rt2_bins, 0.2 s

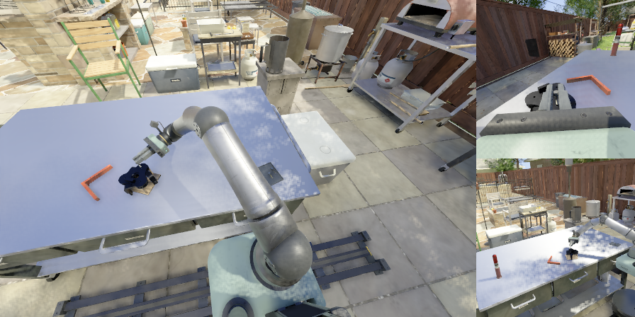R 502 449 123, -56 82 -15, 83 56 -2, 10. Base. Head -13 52. Camera 6 133 651, 60 -14 -78, -23 -97 0

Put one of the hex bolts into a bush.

0 128 127 125 128 128 128 255 128 128 128 128 128
